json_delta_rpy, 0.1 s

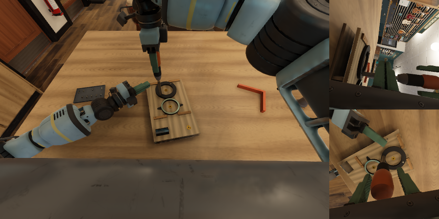R 556 35 210, -7 -8 -99, 100 -5 -6, 56. L 561 86 93, 62 -78 0, 0 0 100, 2. Base. Camera 199 1 483, 51 1 -86, 1 -100 0

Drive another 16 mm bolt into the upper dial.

{"right": {"position": {"x": 0.1, "y": -0.3, "z": -2.1}, "rotation": {"roll": 0.7, "pitch": 0.6, "yaw": 7.9}}, "left": {"grip": 0.00}}
